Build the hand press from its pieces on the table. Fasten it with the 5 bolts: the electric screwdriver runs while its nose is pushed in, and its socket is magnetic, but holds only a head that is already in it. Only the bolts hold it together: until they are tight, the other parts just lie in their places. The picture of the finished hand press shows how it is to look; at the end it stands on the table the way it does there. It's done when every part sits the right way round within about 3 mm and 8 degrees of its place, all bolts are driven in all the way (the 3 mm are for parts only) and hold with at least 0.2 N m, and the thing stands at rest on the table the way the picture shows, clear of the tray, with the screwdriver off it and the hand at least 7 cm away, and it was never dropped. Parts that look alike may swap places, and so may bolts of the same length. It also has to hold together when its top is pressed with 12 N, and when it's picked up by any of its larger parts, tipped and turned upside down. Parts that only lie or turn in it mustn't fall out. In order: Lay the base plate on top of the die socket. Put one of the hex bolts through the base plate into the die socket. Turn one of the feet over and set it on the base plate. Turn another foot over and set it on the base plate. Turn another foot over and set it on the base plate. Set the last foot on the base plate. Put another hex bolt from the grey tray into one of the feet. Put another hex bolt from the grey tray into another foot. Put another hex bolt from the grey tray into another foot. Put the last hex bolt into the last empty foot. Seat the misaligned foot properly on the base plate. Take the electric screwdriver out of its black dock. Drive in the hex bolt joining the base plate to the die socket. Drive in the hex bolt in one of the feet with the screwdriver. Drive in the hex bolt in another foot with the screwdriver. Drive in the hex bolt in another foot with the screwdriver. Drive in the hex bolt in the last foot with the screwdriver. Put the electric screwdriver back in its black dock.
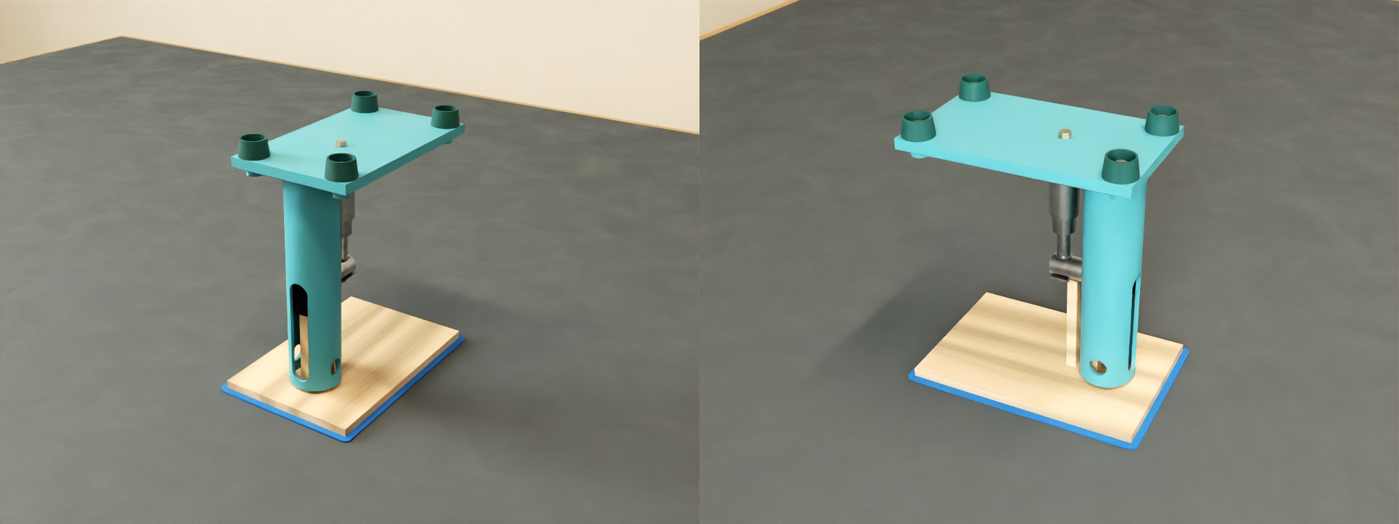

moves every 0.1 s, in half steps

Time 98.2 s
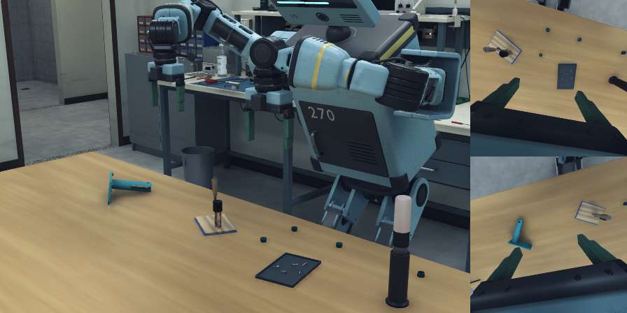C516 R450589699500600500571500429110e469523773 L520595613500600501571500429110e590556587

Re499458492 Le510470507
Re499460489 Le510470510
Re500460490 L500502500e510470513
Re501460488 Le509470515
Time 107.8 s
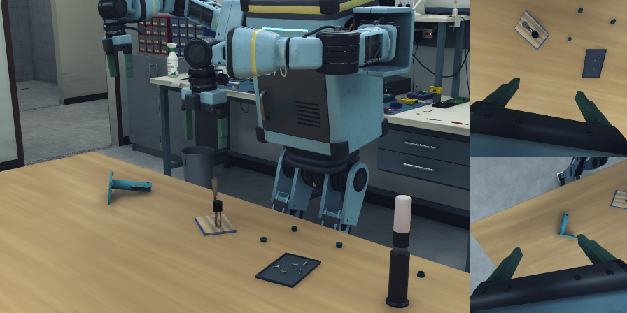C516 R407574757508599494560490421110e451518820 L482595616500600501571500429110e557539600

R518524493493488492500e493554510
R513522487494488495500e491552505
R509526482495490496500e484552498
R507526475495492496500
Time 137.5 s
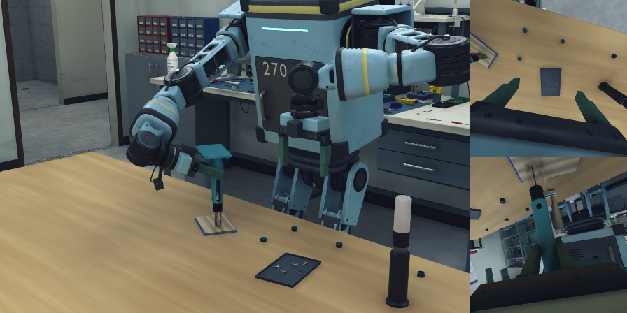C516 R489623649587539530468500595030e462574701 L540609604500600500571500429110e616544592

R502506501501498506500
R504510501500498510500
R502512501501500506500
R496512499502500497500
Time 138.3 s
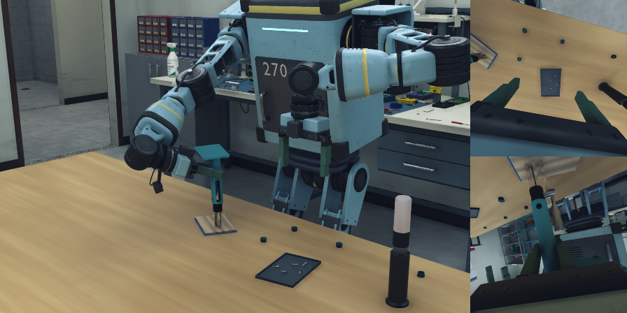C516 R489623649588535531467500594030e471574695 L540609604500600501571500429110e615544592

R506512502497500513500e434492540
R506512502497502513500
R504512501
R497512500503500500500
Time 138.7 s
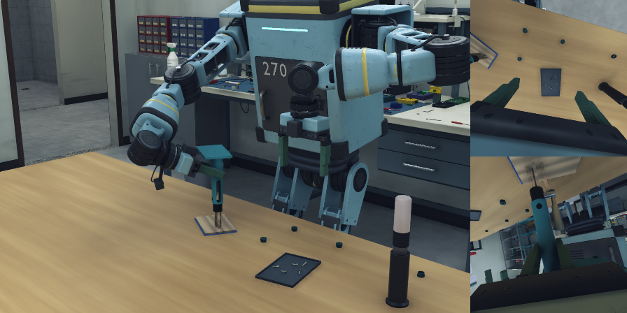C516 R490624649586541530467499594030e461572701 L540609604500600500571500429110e616544592

R495512504505500491500
R494510501e540504475
R500512500501500506500e486486502
R504512501498500516500
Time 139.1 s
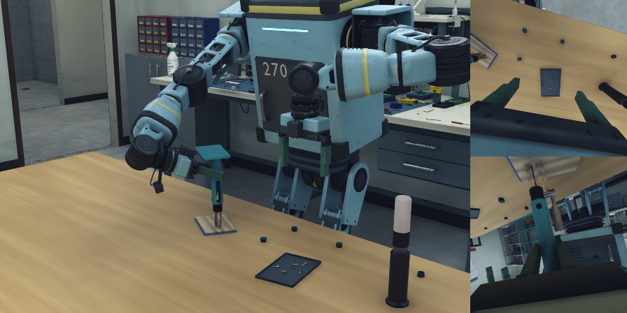C516 R489624649588537531467499594030e465572698 L540609604500600501571500429110e616544592

hold
R497512500500500503500
R495516504508500493500e554522476
R493512502505500494500e565522472
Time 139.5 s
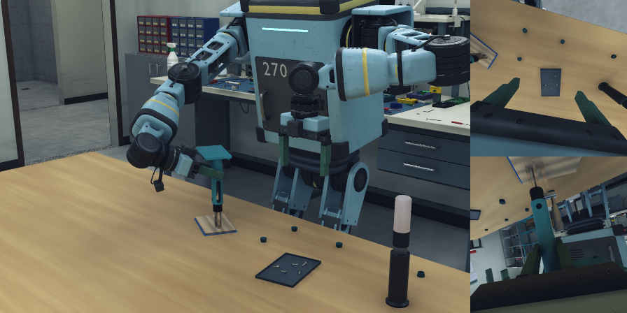C516 R489624649588537530467500595030e465571698 L540608604500600500571500429110e616544592

R497512500499500504500
R503512500497498513500
R504512501498500516500
R500510500500500507500
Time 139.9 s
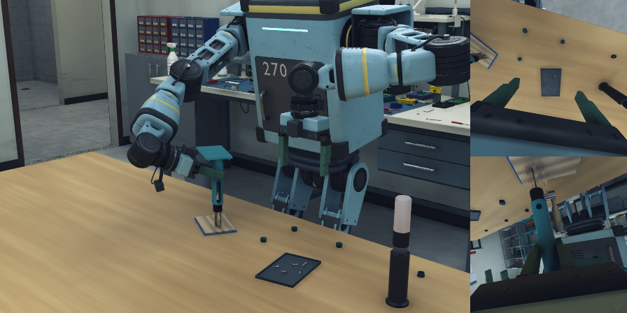C516 R490624649587539531467500594030e462568698 L540609604500600500571500429110e616544592

R494510498502500497500
R491510498503500492500e570542475
R496508499501500498500e529518492
R500506500501500506500
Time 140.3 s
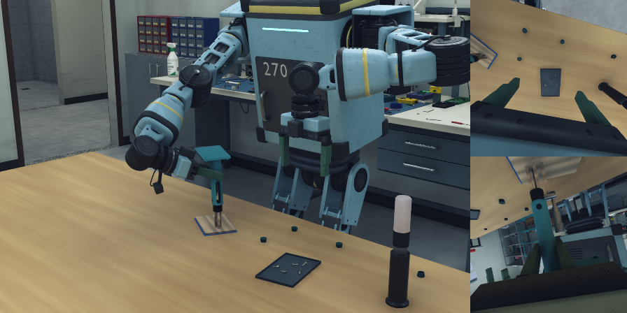C516 R489624649588537531467500594030e469572696 L540609604500600500571500429110e616544592

R502504501500500507500
hold
hold
hold
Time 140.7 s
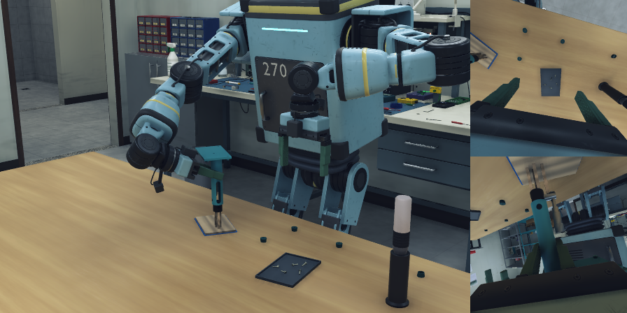C516 R489624649587539531467500594030e464570698 L540609604500600500571500429110e616544592

hold
hold
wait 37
R498500499
R500502500499500502518
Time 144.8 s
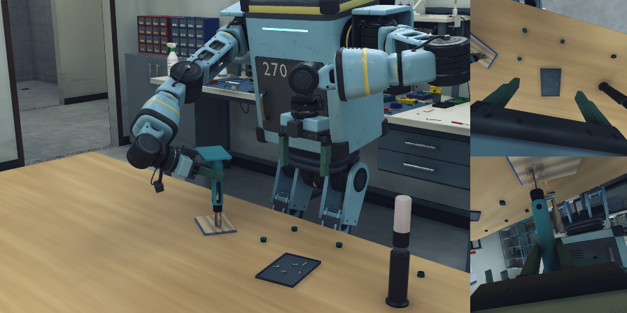C516 R489625649587539531467499594030e464570698 L540609604500600500571500429110e616544592

hold
hold
hold
hold
R500500500
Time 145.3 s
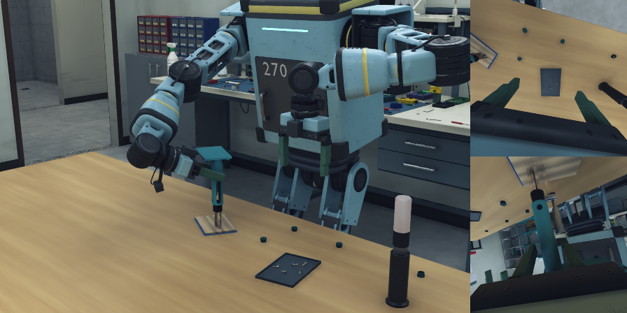C516 R489625649587540531467500594048e463569698 L540609604500600500571500429110e616544592

hold
hold
hold
hold
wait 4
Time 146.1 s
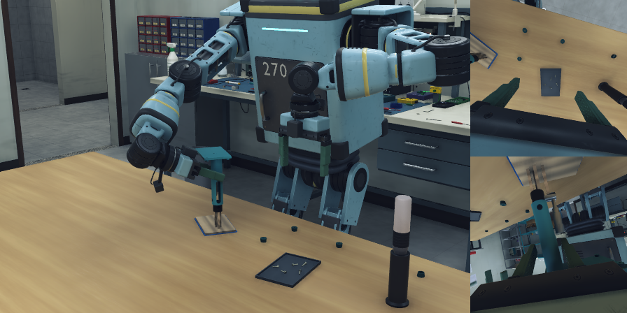C516 R489625649587540531467500594048e463569698 L540609604500600500571500429110e616544592

hold
hold
hold
hold
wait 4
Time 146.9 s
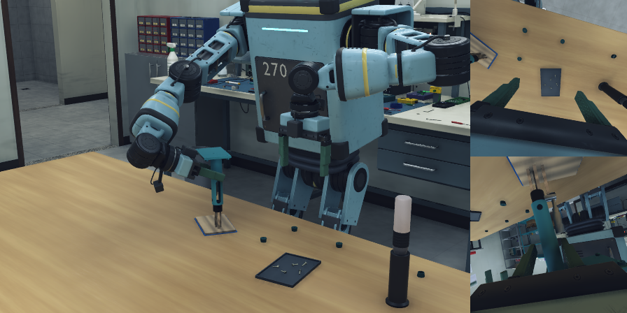C516 R489625649587540531467500594048e463569698 L540609604500600500571500429110e616544592

hold
hold
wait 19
R497498500500502500500 L498498503500498500495
R487494497500508500500e481502515 L486490512500494500500
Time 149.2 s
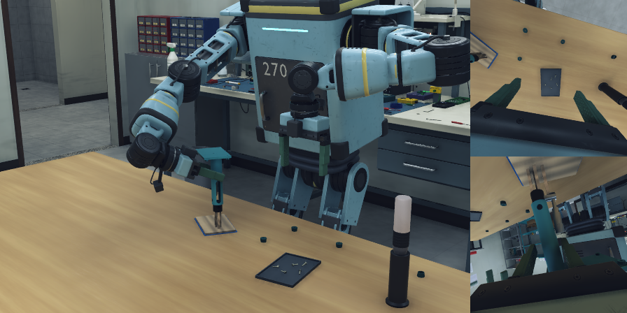C516 R489624649587540530468500595048e463569698 L540608605500600501572500430105e615544592

R474488495500516500500 L468482526500490500496
R456482494500530500500e441496550 L448472541500480500500
R439474494500540500500e420496575 L436464554500472500497
R425468505500548500500e407502605 L426458559500462500500
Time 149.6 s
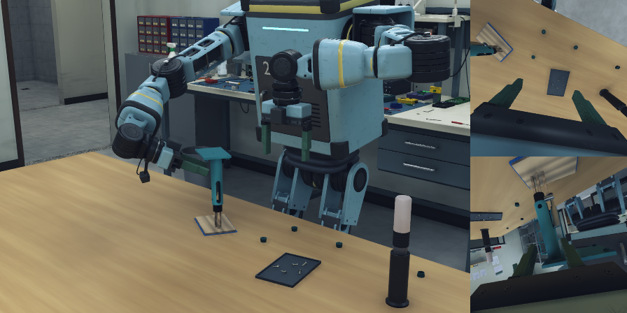C516 R479620648591540508491499600048e451568709 L528602614500600500582500443098e604542590

R421468520500548503500e409508624 L425462561501456498496
R420464539499534514500e426494619 L424460563500452500500
R423472557501516528500 L426464564500450500497
R435480568504508541500 L427468562500450500500
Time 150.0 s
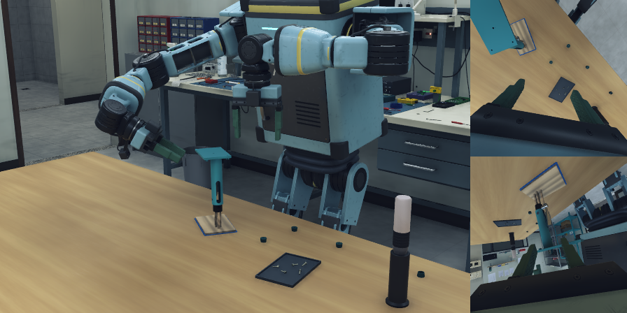C516 R462613657584553489513500599048e434566733 L511593627501600500597499476091e582539591

R443488577508506549500 L424472563500450500500
R451492581508506552500 L422478566500450500500
R453492580508506552500e473434585 L420486567502454501500
R460494578511506551500 L426502559502462501500
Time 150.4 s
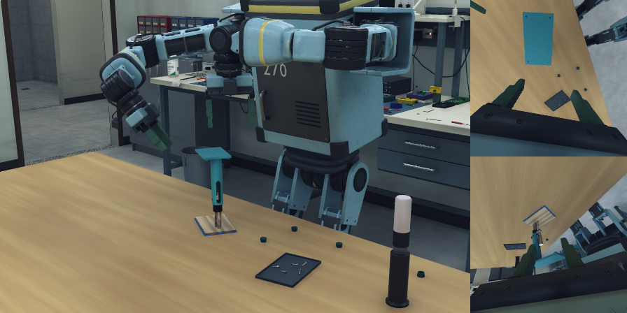C516 R452612672561579489517500599048e426553753 L497590640501600501600499508091e561537598

R463492578511508551500 L435518551500468500503
R465492582511508554500 L456542537500476500500
R464492586513506553500 L477554520500486503496
R466492590512506547500e506464565 L492552507500494503500e494520505
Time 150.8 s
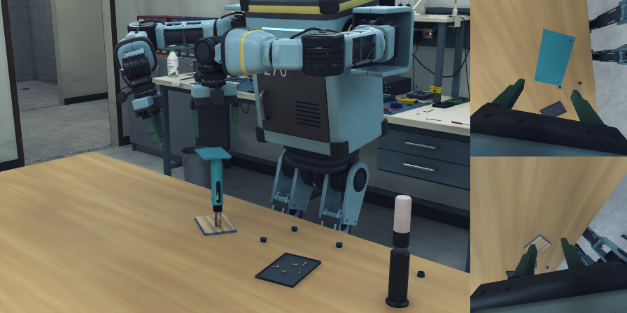C516 R443610692521598495524500597048e424543769 L486599648501600501596499526090e550541604

R469490587511506541500 L499540502
R477492573510504530500 L500520500500500500500
R485496556507502520500
R491498528
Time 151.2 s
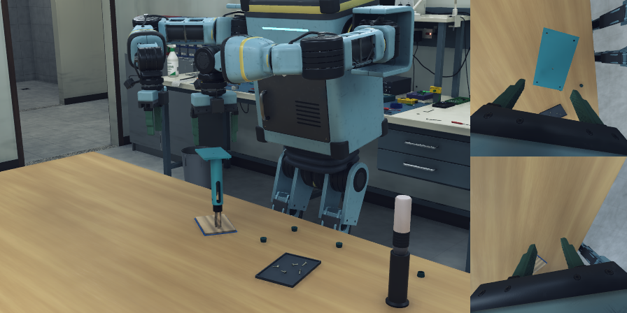C516 R439609707501600499526501596048e426539781 L486602648501600501596499527090e549542604

L501500498
R500500500
hold
R500500500
hold
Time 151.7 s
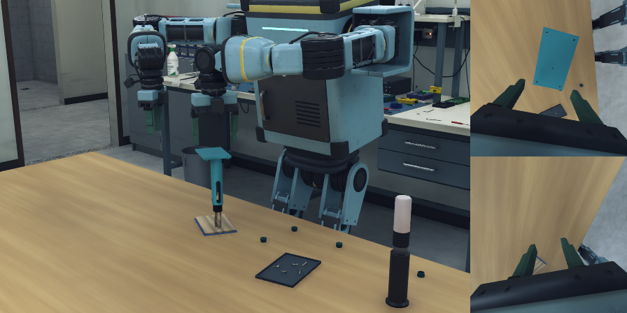C516 R438609707501600500526500596048e426539782 L486602648501600501596499527090e550542604

hold
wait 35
L499506502
L499518504496500499500
L501534506493500500500
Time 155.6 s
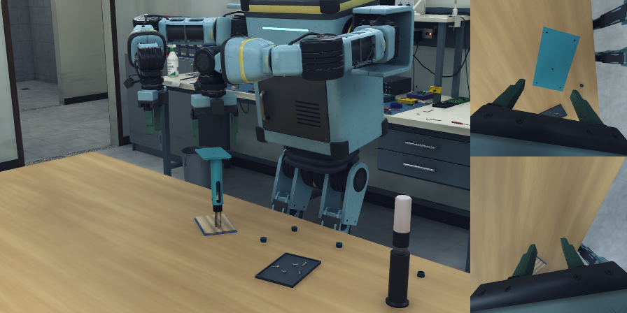C516 R438609707501600500526500597048e426539782 L486604649501600500596499527090e549543605

L500548507490500500500
L501562506493500500500
L502574501
L502578497
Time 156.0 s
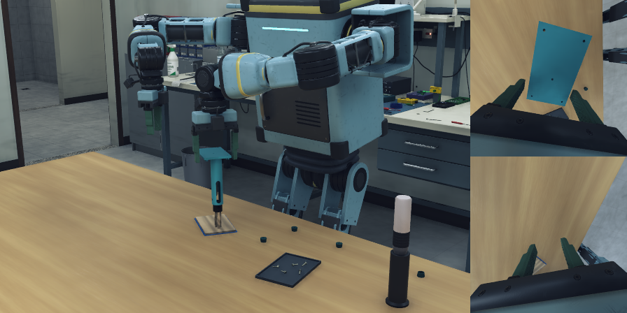C516 R438609707501600500526500597048e426539782 L486617649502600495596499527090e547549607

L502568497
L501552496
L500536497
L500522500
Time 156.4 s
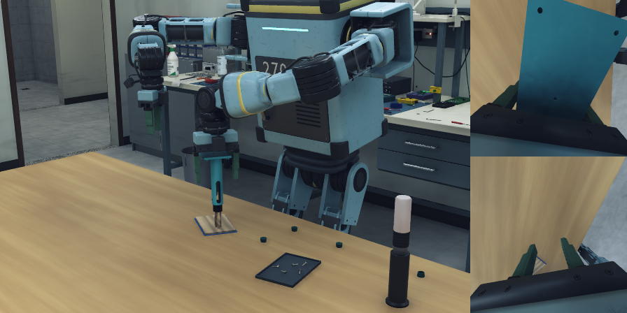C516 R438609707501600500526500597048e426539782 L487629649502600495596499527090e547556608

hold
hold
L500500500
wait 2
L501502498
L501506498
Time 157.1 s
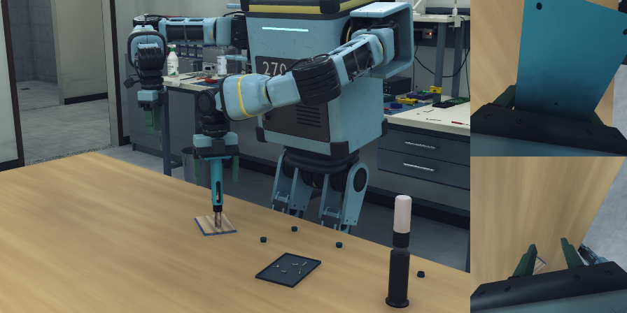C516 R438609707501600500526500597048e426539782 L487630649502600495596500527090e547556608

L500508500
L500508500
L500508500
L501508498
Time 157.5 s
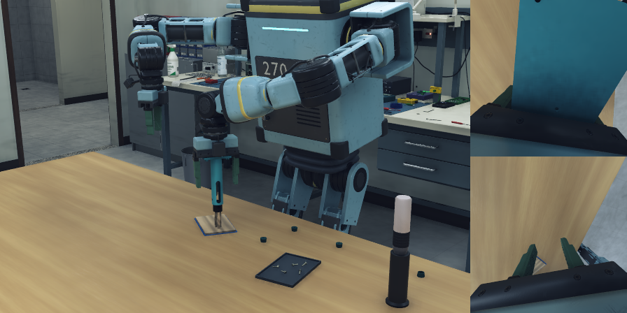C516 R438609707501600500526500597048e426539782 L487632648502600495596500527090e547557608

L500506500
hold
hold
L501504498500500500460
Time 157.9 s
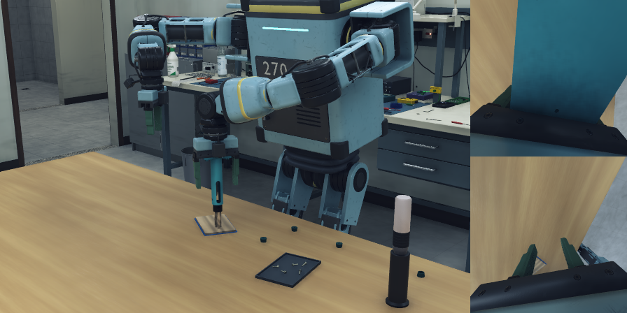C516 R438609707501600500526500597048e426539782 L487632649501600495596500527088e547558608

L501504498500500500460
L501504498500500500460
L500504500500500500460
L500504500500500500490
L498504499500500500490
L498504499500500500490
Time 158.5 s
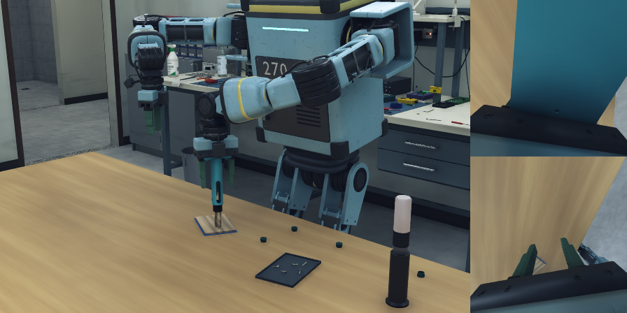C516 R438609707501600500526500597048e426539782 L487632649502600495596500527064e547557609

hold
hold
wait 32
L500506497504500501500
L502508494510498503500
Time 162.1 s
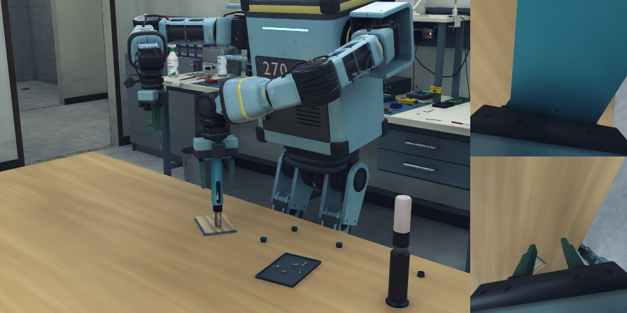C516 R438609707501600500526500597048e426539782 L487633648501600496596500527065e547558608

L504514495512496504500
L505524496
L506528499503510500500
L506528499501526498500
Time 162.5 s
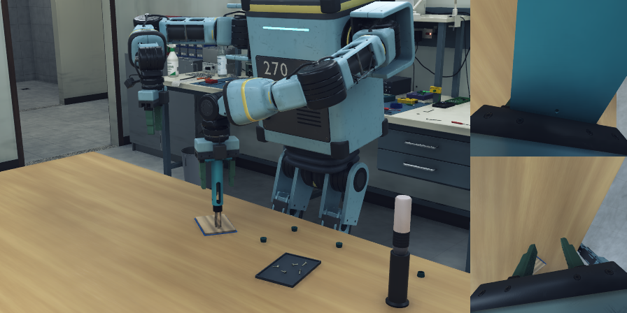C516 R439609707501600500526500597048e426539782 L487633648499600500597500526065e550558607

L506528499501508498500
L506528499501462498500
L506528499501470498500
L504522501501524498500
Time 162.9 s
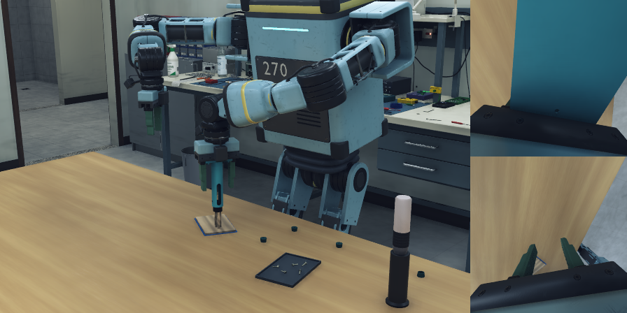C516 R438609707501600500526500597048e426539782 L487634648500600501595500530065e550560607

L504522501501522498500
L504522501500476497500
L504522501501480498500
L506522499501524498500
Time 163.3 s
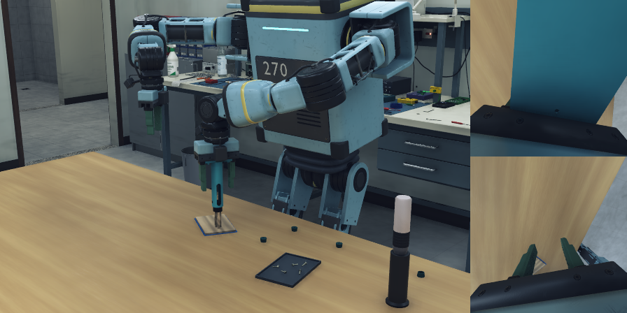C516 R438609707501600500526500597048e426539782 L487634648500600500595500530065e549560607

L506522499501520498500
L506524499500476500500
L506524499500480500500
L506524499501524498500
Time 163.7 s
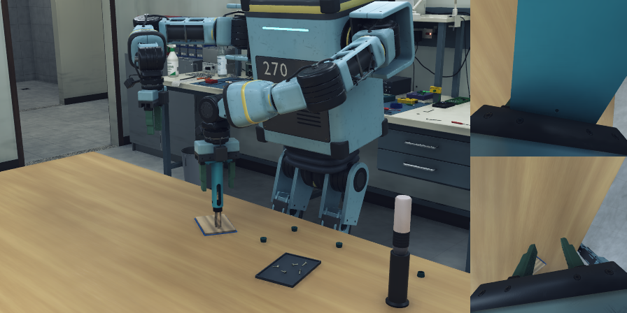C516 R439609707501600500526500597048e426539782 L487634648500600500595500530065e550560607

L506524499501520498500
L506524499501476498500
L504526501501480498500
L504526501501524498500e496502502
